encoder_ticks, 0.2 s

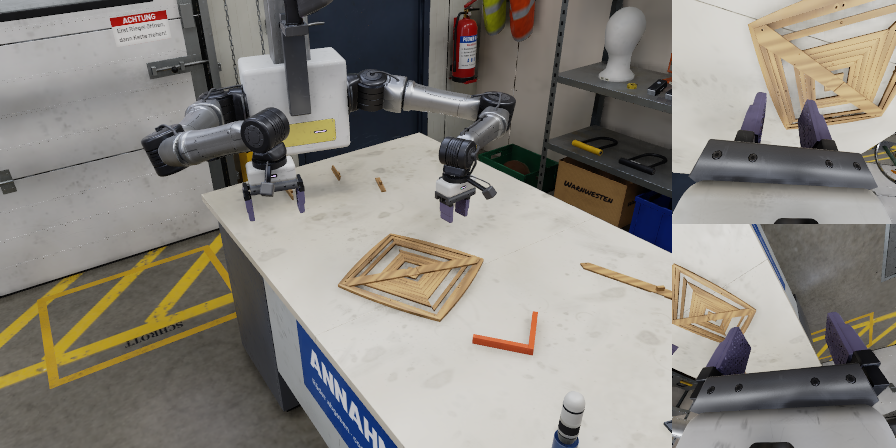R joints 94 23 -74 71 -92 108 -132, 626 -145 343, 0 0 -100, 0 -100 0, 94. L joints 73 63 -76 112 82 -92 69, 471 330 159, -1 0 -100, 34 -94 0, 42. Torso joints 282. Base. Camera 1657 -218 896, -85 16 -51, 23 97 -6
3121,2313,1209,2857,999,3278,547,94,2877,2761,1179,3323,2986,1006,2827,42,282,0,0,2048

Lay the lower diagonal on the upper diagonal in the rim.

3121,2312,1208,2857,1000,3279,547,94,2877,2763,1180,3326,2986,1007,2828,42,282,-10,34,1971
